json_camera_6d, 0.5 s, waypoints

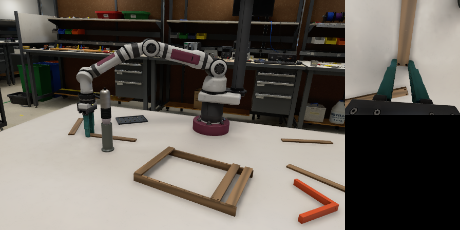R -354 76 1076, -3 95 31, -21 30 -93, 24. Camera 428, 3 -95 -31
{"arm": {"position": [-0.354, 0.076, 1.076], "rotation": [0.977, 0.095, -0.190, -0.210, 0.295, -0.932], "gripper": 0.024}}

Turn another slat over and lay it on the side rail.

{"arm": {"position": [-0.351, 0.049, 1.067], "rotation": [0.977, 0.093, -0.190, -0.210, 0.295, -0.932], "gripper": 0.021}}
